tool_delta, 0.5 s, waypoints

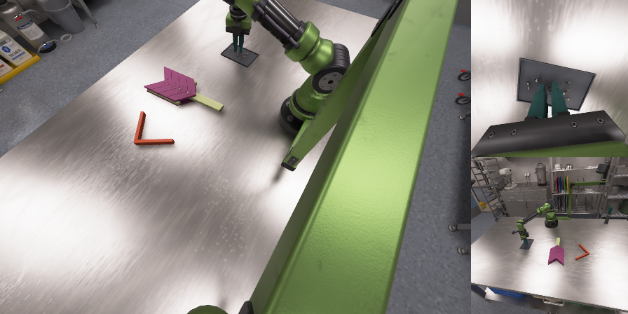R 13 494 743, 0 100 0, 98 0 -21, 13. Camera 1282, 0 92 40, 100 0 0

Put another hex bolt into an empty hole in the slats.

R500501512
